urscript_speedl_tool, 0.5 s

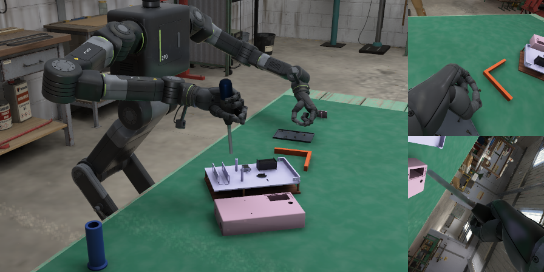R 85 440 1231, 46 17 -87, 89 0 46, 0, tips 16 48 122, 23 58 124, 5 52 124, -10 37 75, -22 36 73. L 345 644 1721, -49 74 -46, -77 -12 62, 0, tips 18 -39 106, 19 -52 108, 7 -45 63, -10 -43 56, -22 -42 51. Base. Camera 719, 0 37 93, 100 1 0

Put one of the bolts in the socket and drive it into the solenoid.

speedl(in_tool([0.021, 0.209, -0.111, 0.12, 0.21, 0.30]), a=5) # right
rq_move(254) # right
set_thumb([0.000, 0.000, 0.000]) # right
set_index([0.000, 0.000, 0.000]) # right
set_middle([0.000, 0.000, 0.000]) # right
set_ring([0.000, 0.000, 0.000]) # right
set_little([0.000, 0.000, 0.000]) # right
speedl(in_tool([0.188, -0.070, 0.102, -0.41, 0.78, 0.17]), a=5) # left
rq_move(255) # left
set_thumb([0.000, 0.000, 0.000]) # left
set_index([0.000, 0.000, 0.000]) # left
set_middle([0.000, 0.000, 0.000]) # left
set_ring([0.000, 0.000, 0.000]) # left
set_little([0.000, 0.000, 0.000]) # left
set_base([0.000, 0.000, 0.000])
